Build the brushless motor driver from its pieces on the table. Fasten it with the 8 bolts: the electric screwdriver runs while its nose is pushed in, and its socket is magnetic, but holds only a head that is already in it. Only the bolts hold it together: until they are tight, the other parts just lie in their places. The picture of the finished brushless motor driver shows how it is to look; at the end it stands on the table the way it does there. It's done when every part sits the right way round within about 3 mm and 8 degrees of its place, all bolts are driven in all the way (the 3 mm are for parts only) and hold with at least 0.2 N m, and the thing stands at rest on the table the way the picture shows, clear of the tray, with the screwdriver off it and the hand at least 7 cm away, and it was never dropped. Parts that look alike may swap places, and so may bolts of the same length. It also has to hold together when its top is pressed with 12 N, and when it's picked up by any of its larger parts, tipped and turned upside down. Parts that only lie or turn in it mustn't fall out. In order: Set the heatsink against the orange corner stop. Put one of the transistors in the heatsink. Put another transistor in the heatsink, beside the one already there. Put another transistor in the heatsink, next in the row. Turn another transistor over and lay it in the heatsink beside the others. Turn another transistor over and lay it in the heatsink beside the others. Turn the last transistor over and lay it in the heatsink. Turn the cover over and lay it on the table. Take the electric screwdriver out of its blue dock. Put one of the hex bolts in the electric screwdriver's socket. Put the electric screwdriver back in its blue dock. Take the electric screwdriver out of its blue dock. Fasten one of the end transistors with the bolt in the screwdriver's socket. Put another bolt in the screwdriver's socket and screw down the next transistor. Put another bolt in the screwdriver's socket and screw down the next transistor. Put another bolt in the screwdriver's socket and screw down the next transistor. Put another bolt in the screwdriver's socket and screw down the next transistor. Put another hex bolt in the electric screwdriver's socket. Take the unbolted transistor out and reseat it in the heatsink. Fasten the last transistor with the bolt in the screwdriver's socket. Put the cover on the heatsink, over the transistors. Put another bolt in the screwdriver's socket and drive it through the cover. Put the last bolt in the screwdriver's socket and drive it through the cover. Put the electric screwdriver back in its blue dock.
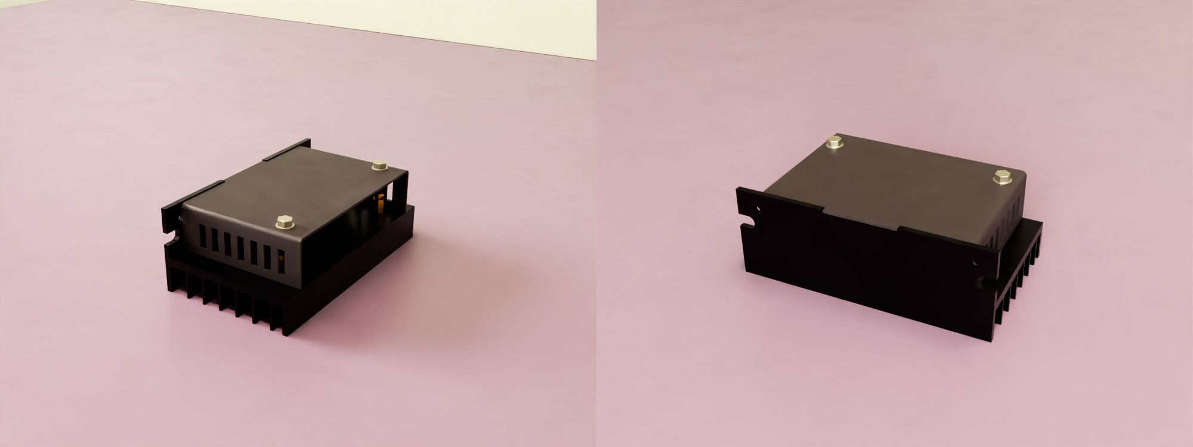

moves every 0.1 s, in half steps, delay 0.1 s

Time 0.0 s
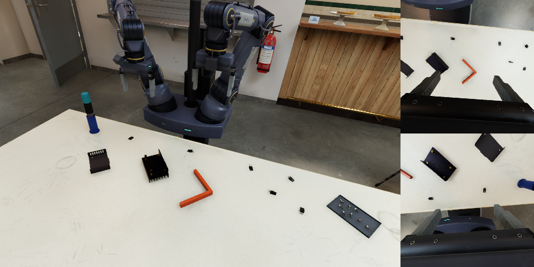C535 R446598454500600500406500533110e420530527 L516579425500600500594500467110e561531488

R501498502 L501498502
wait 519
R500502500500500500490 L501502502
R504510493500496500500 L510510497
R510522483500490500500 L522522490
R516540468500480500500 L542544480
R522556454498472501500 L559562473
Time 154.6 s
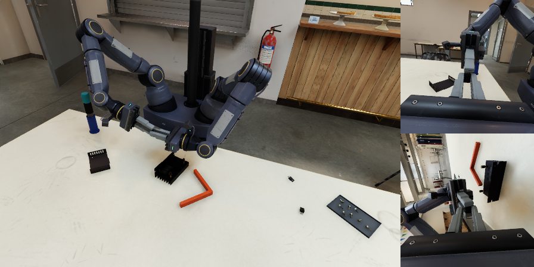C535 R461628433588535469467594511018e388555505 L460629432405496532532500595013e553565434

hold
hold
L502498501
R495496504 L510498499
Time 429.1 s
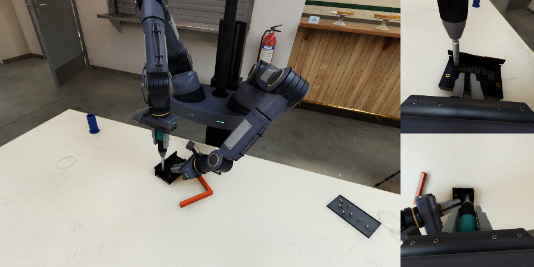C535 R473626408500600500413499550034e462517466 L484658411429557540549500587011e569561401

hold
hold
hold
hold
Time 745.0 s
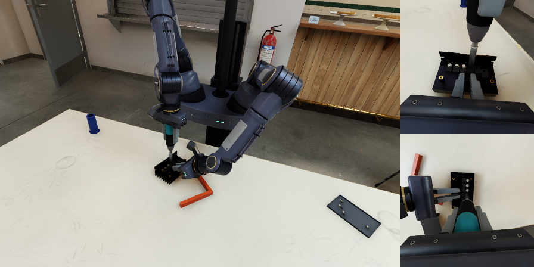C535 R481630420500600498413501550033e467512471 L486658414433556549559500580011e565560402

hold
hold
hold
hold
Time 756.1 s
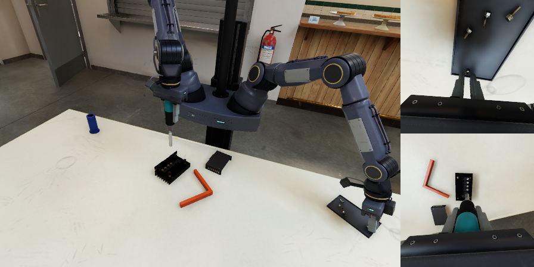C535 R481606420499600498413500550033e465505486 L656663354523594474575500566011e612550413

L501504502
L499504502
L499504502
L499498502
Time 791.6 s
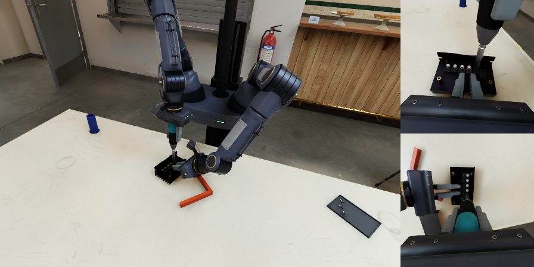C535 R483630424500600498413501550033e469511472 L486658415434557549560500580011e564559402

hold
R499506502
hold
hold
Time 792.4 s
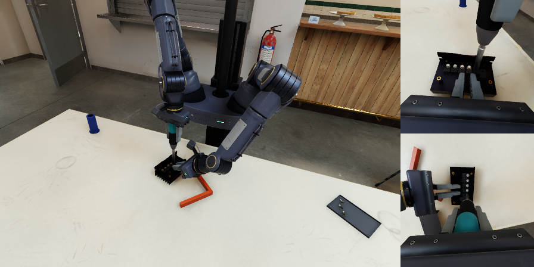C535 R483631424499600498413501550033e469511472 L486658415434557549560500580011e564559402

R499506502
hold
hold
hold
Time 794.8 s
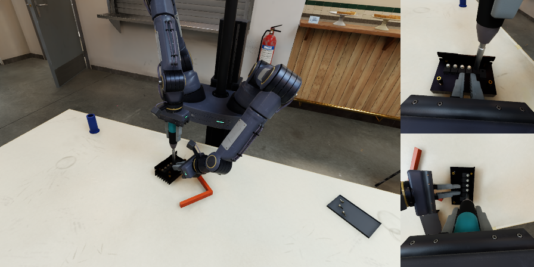C535 R483630424500600498413501550033e468511473 L486658415434557549560500580011e564559402

hold
hold
hold
hold
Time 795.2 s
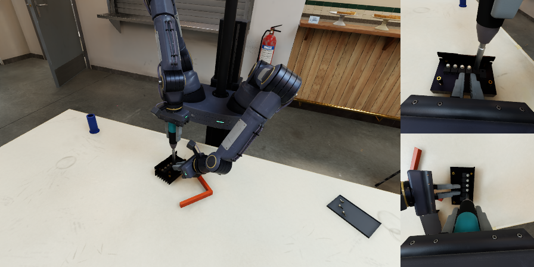C535 R483630424500600498413501550033e468511473 L486658415434557549560500580011e564559402

hold
hold
hold
hold
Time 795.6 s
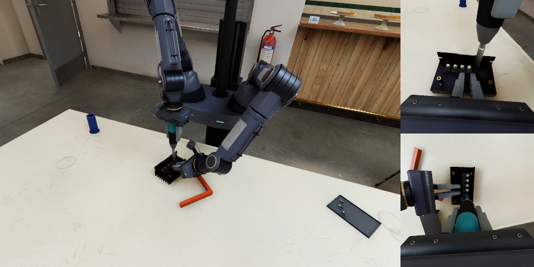C535 R483630424500600498413501550033e468511473 L486658415434557549560500580011e564559402

hold
hold
hold
hold
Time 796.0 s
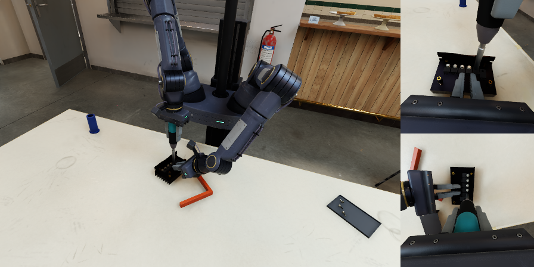C535 R483630424500600498413501550033e468511473 L486658415434557549560500580011e564559402

hold
hold
hold
hold
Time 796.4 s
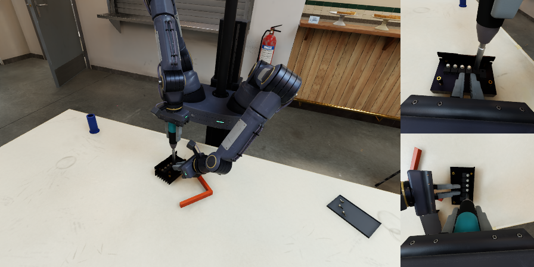C535 R483630424500600498413501550033e468511473 L486658415434557549560500580011e564559402

hold
hold
hold
hold
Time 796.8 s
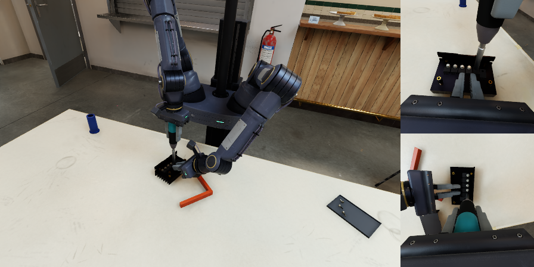C535 R483630424500600498413501550033e468511473 L486658415434557549560500580011e564559402

hold
hold
hold
hold
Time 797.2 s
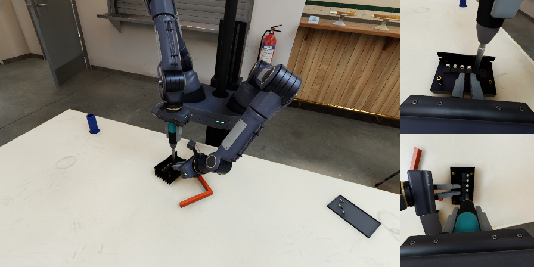C535 R483630424500600498413501550033e468511473 L486658415434557549560500580011e564559402

hold
hold
hold
hold
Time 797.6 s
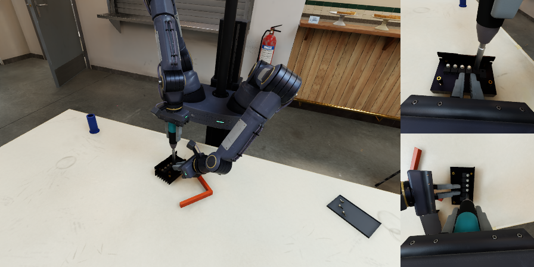C535 R483630424500600498413501550033e468511473 L486658415434557549560500580011e564559402

hold
hold
hold
hold
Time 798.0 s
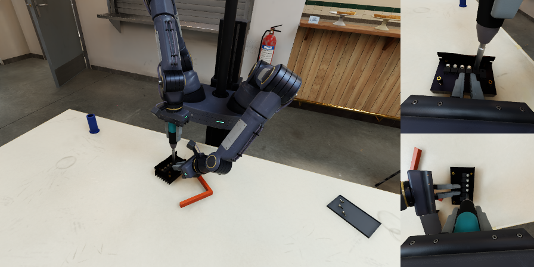C535 R483630424500600498413501550033e468511473 L486658415434557549560500580011e564559402

hold
hold
hold
hold
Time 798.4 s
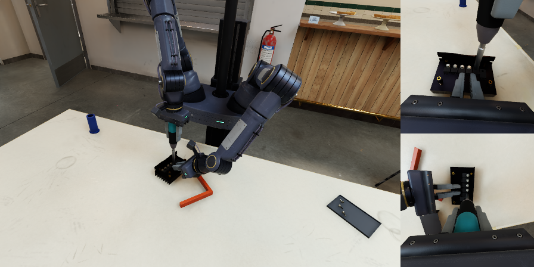C535 R483630424500600498413501550033e468511473 L486658415434557549560500580011e564559402

hold
hold
hold
hold
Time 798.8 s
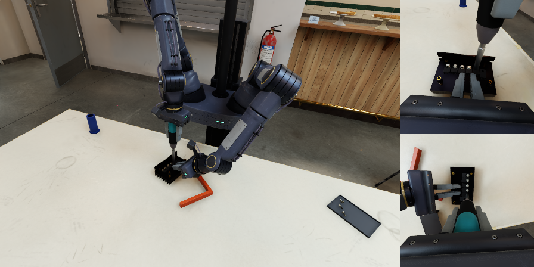C535 R483630424500600498413501550033e468511473 L486658415434557549560500580011e564559402

hold
hold
hold
hold
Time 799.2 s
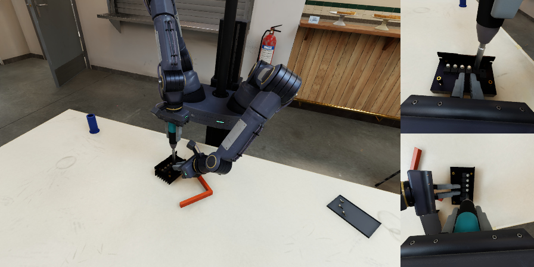C535 R483630424500600498413501550033e468511473 L486658415434557549560500580011e564559402

hold
hold
hold
hold
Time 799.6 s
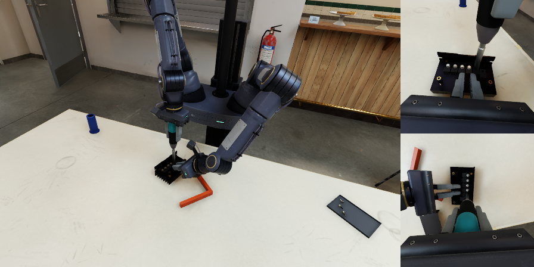C535 R483630424500600498413501550033e468511473 L486658415434557549560500580011e564559402

hold
hold
hold
hold
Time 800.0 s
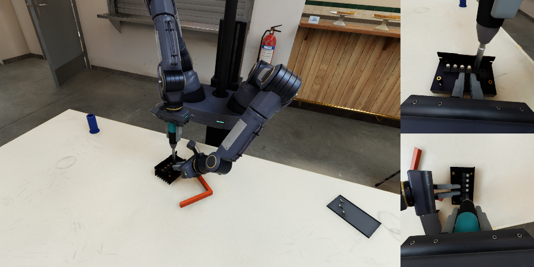C535 R483630424500600498413501550033e468511473 L486658415434557549560500580011e564559402

hold
hold
hold
hold
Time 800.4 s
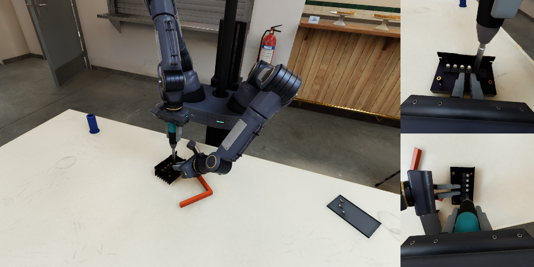C535 R483630424500600498413501550033e468511473 L486658415434557549560500580011e564559402

hold
hold
hold
hold
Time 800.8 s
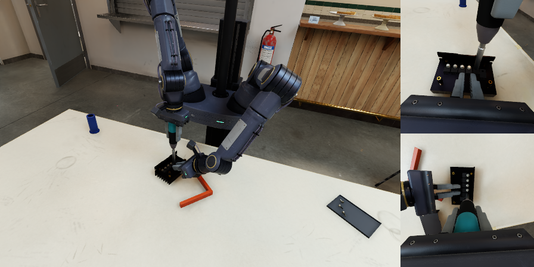C535 R483630424500600498413501550033e468511473 L486658415434557549560500580011e564559402

hold
hold
hold
hold
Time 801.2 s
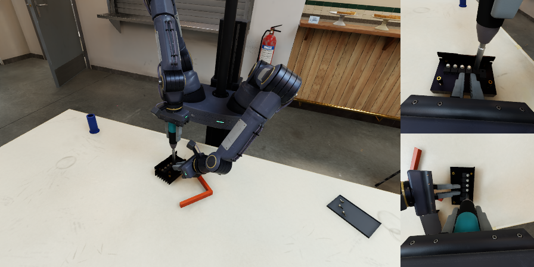C535 R483630424500600498413501550033e468511473 L486658415434557549560500580011e564559402

hold
hold
hold
hold
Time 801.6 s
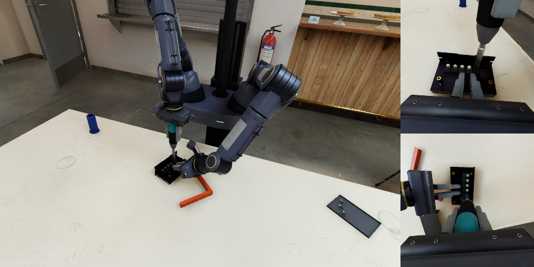C535 R483630424500600498413501550033e468511473 L486658415434557549560500580011e564559402

hold
hold
hold
hold
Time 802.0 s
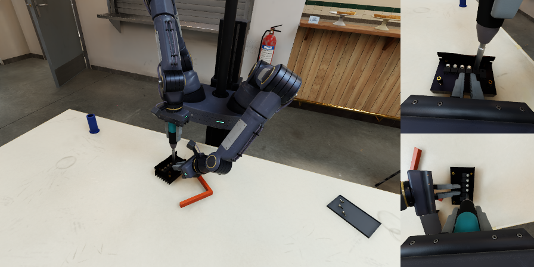C535 R483630424500600498413501550033e468511473 L486658415434557549560500580011e564559402

hold
hold
hold
hold
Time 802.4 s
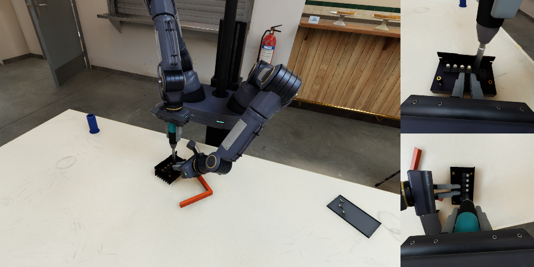C535 R483630424500600498413501550033e468511473 L486658415434557549560500580011e564559402

hold
hold
hold
hold
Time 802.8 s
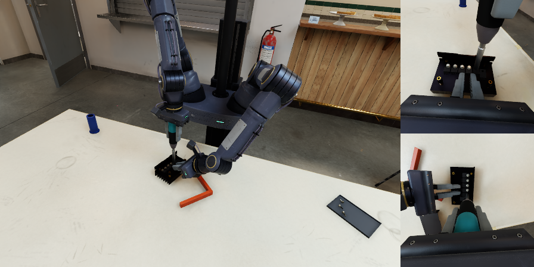C535 R483630424500600498413501550033e468511473 L486658415434557549560500580011e564559402

hold
hold
hold
R499496502
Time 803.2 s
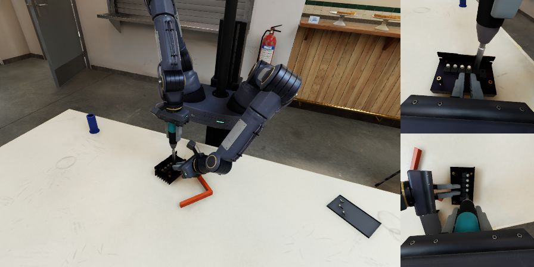C535 R483630424500600498413501550033e468511473 L486658415434557549560500580011e564559402

R499490502
R499482502
R499474504
R503468503
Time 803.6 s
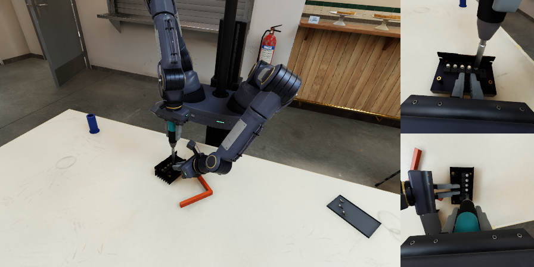C535 R483628424499600498413500550033e468510474 L486658415434557549560500580011e564559402

R502462501
R502448499 L504500501
R504436499 L510490497
R504426499 L521470488
